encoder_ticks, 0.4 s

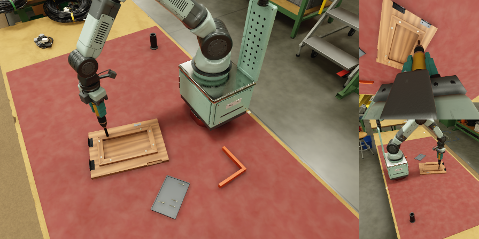R joints 23 38 20 107 -20 38 -12, 468 -99 948, 1 0 -100, 36 -93 1, 32. Camera 552 655 1690, -33 -57 -76, -86 51 -1
2314,2485,2274,3265,1818,2475,1907,32

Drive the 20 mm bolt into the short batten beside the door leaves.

2314,2489,2273,3266,1818,2471,1907,0
